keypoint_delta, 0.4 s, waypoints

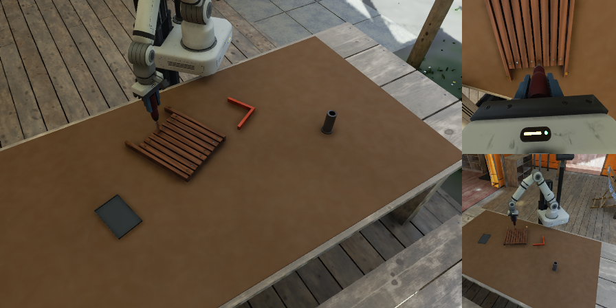R -279 909 948, 0 100 0, -55 0 -84, 34. Base. Camera 1849, 0 78 62, 100 -1 0

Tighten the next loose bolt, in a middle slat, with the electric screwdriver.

R500506500481501471519501528 B500500500
